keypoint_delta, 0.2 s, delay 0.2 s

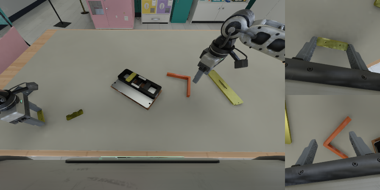R 269 345 328, -1 100 0, -79 -1 -62, 74. L -453 427 167, 0 100 0, 58 0 -81, 69. Base. Head 0 57. Camera 450, 0 84 55, 100 0 0

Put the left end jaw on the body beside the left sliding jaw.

R592512511512500482490501517 L529445521502501515499501484 B500500500
